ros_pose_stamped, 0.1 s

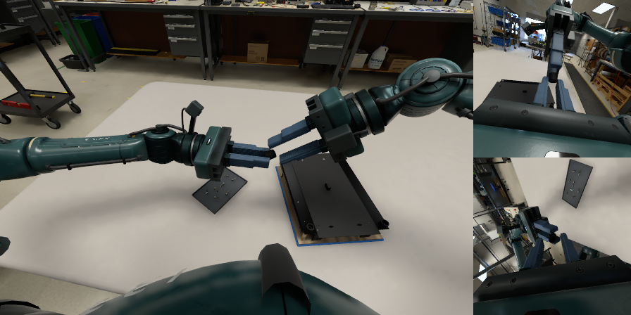R 383 -20 1010, -7 80 -59, -1 -59 -80, 34. L 381 9 987, 0 -100 0, -100 0 1, 16. Base. Head 10 45. Camera 109 14 1254, 70 12 -71, 17 -98 0
right_pose: {position: {x: 0.3831, y: -0.0200, z: 1.0100}, orientation: {x: -0.892, y: -0.009, z: 0.033, w: 0.450}}
right_gripper: {position: 0.0338}
left_pose: {position: {x: 0.3805, y: 0.0091, z: 0.9874}, orientation: {x: 0.503, y: -0.497, z: 0.498, w: 0.502}}
left_gripper: {position: 0.0161}
base: {forward: 0.0000, left: 0.0000, turn_left: 0.000}
head: {pan: 0.174, tilt: 0.785}

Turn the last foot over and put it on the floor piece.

right_pose: {position: {x: 0.3830, y: -0.0146, z: 1.0052}, orientation: {x: -0.892, y: -0.009, z: 0.033, w: 0.450}}
left_pose: {position: {x: 0.3806, y: 0.0092, z: 0.9874}, orientation: {x: 0.503, y: -0.497, z: 0.498, w: 0.502}}
left_gripper: {position: 0.0082}
